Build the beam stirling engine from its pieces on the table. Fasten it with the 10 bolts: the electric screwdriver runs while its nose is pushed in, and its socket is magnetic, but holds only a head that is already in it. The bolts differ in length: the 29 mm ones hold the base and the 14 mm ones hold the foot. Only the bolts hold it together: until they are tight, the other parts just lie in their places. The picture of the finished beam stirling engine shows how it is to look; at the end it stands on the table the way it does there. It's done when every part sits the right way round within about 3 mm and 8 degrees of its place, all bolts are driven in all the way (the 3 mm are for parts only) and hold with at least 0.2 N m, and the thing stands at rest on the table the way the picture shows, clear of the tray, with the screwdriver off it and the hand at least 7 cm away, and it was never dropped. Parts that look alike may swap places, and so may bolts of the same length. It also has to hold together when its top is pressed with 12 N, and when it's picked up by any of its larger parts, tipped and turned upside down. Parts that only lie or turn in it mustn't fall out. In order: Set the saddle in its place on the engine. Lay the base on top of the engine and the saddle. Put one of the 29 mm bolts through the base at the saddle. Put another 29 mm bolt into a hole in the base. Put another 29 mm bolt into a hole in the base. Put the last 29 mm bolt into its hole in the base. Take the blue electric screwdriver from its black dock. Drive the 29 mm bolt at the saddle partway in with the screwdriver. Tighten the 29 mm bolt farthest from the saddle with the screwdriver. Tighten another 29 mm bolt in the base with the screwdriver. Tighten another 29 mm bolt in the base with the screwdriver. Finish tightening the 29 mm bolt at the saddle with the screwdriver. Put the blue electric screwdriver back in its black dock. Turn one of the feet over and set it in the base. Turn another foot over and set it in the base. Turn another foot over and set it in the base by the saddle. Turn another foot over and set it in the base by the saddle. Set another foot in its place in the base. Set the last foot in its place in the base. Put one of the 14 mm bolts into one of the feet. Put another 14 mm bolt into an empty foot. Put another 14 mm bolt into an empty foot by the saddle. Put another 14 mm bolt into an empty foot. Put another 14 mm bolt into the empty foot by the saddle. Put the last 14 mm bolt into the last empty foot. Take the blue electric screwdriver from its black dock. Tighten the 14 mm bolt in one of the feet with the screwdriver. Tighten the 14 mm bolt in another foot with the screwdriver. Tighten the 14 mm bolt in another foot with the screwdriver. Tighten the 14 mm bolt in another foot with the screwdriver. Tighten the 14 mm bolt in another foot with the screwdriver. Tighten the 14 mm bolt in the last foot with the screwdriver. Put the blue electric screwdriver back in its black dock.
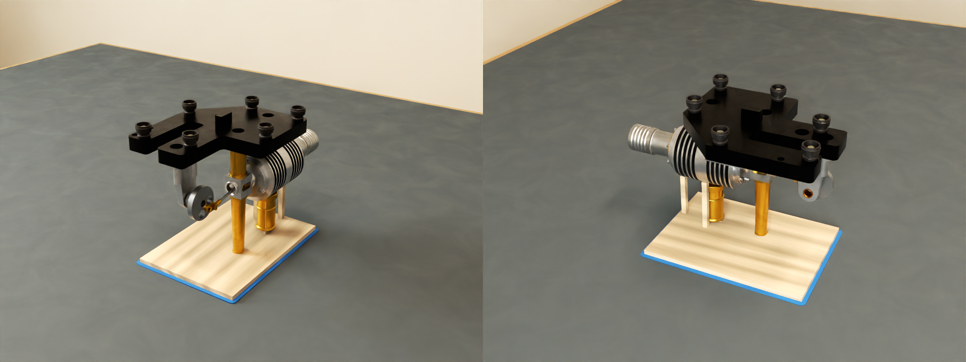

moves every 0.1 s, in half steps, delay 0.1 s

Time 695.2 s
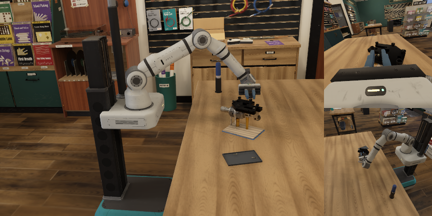C522 R600650627483505402402501517020e545582677

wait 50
R500498500
R498488501
R498476501
R496468497504504498500
R493466490508512498500
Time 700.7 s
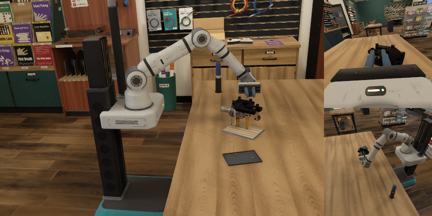C522 R600647627483505402402501517020e544580677

R485476481518526495500
R481488476529540491491
R477494474535550486500
R476496472534554482500
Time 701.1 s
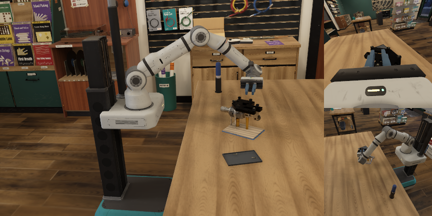C522 R597643623463521410408501538015e543577673

R475498470532554479500
R476500472528554476500
R476500472524556473500
R476504472522556473500
